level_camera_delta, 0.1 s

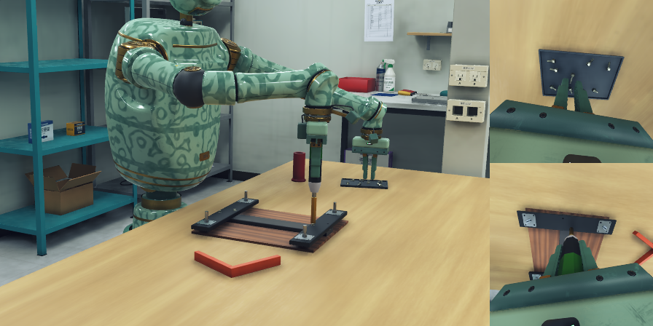R 173 340 1606, 0 100 0, -10 0 -99, 30. L 406 472 2169, 0 100 0, -95 0 32, 13. Base. Camera 502, 0 20 98, 100 -2 0

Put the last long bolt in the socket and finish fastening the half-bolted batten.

R500499500500500500471 L500506500
